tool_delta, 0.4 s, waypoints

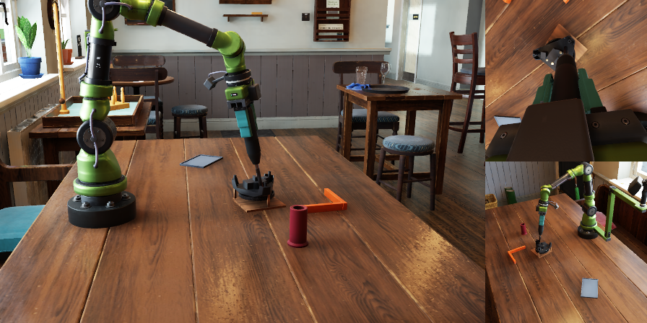R 17 272 1340, 20 98 8, -32 14 -94, 36. Camera 489, 0 26 97, 100 0 0

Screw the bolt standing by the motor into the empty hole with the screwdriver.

R507494499496496500464
